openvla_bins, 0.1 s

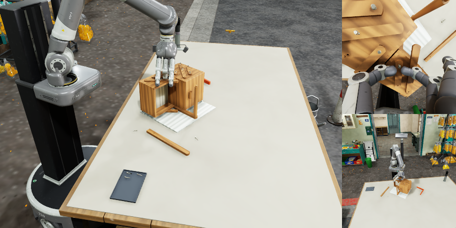R -26 -180 1492, -3 90 43, -5 42 -90, 9, tips 0 -18 158, 30 113 166, 0 15 161, -30 113 166. Base. Camera 855, 0 -84 -55

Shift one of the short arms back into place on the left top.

128 128 128 128 128 128 0 128 128 128 128 128 128 128 128 128 128 128 128 128 128 128
